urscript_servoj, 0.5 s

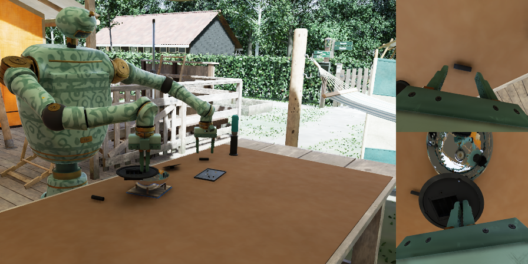R joints 70 7 -65 69 99 -121 -40, 544 -41 127, 0 0 -100, 71 70 0, 7. L joints 29 77 -42 88 102 -82 -17, 388 541 52, 0 0 -100, -74 -68 0, 64. Torso joints 323. Base. Camera 1446 -935 522, -59 78 -20, 80 60 3
servoj([1.2284, 0.1308, -1.1352, 1.2055, 1.7204, -2.1152, -0.6978]) # right
rq_move(239) # right
servoj([0.5018, 1.3494, -0.7414, 1.5273, 1.7755, -1.4319, -0.3047]) # left
rq_move(107) # left
set_torso([0.323])
set_base([0.000, 0.000, 0.0000])

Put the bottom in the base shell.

servoj([1.2485, -0.0799, -1.1972, 1.1211, 1.6959, -2.1018, -0.1267]) # right
rq_move(255) # right
